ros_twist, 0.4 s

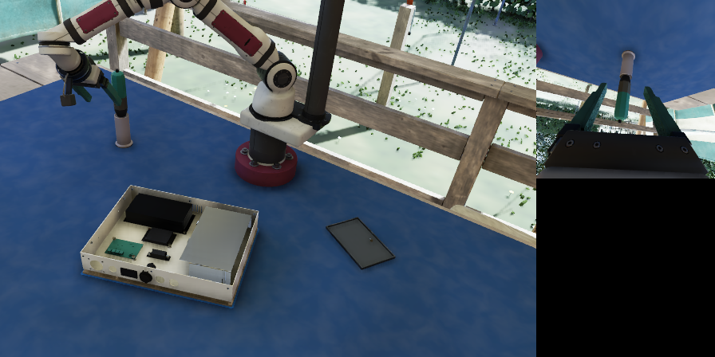R 244 -347 185, -58 -20 -79, 39 -92 -5, 68. Camera 969 546 768, -71 -39 -58, -54 84 9

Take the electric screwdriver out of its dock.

twist: {linear: {x: -0.098, y: -0.049, z: 0.007}, angular: {x: -0.12, y: 0.05, z: -0.35}}
gripper: {position: 0.068}
